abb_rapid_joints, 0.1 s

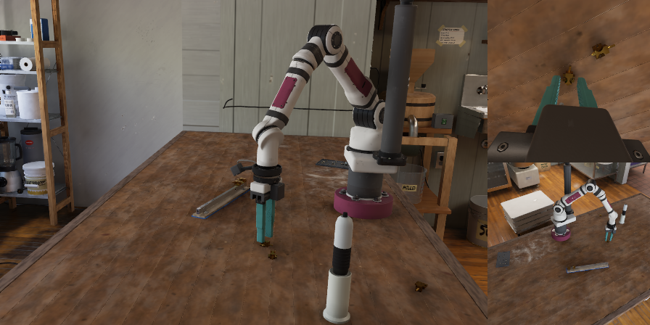R joints -47 44 102 -10 40 -114, 281 298 29, -1 -1 -100, 49 87 -1, 26. Camera 251 1308 470, 8 -96 -25, -100 -9 2
MoveAbsJ [-46.8,43.7,102.1,-10.2,39.9,-114.1], vmax, fine, tool0;
g_MoveTo 26.2;

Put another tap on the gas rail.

MoveAbsJ [-46.8,44.7,102.0,-9.9,38.8,-113.3], vmax, fine, tool0;
